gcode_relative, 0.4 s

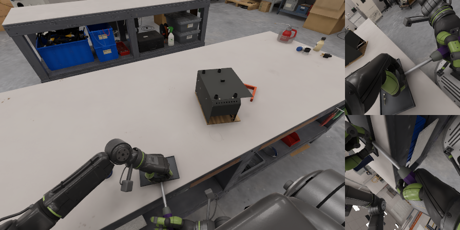R 204 -15 35, 31 86 40, 35 28 -89, 0, tips 35 64 103, 20 39 66, 5 37 67, -9 32 64, -23 34 64. L 329 -105 1, -12 -1 -99, 24 97 -4, 0, tips 18 -41 106, 19 -53 107, 6 -45 63, -10 -43 56, -22 -42 51. Base. Head -26 46. Camera 93 -37 607, 62 -31 -72, -44 -90 0

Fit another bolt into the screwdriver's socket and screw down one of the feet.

T1 G91 G1 X1.1 Y-0.4 Z0.1
T1 M100 (little) 0.1 1.0 2.0
T2 G91 G1 X-0.4 Y0.1 Z0.2
T2 M100 (thumb) -0.4 8.8 1.9
T2 M100 (index) -2.0 -8.7 2.3
